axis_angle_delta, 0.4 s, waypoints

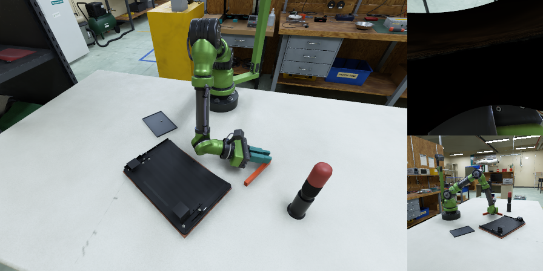R 396 -68 37, 48 83 -27, -87 50 0, 14. Camera 678 -441 542, -65 33 -69, 47 88 -2

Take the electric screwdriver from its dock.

position: -0.3 -0.5 1.0; rotation: -0.60 0.72 -0.35 0.3; gripper: 1.8
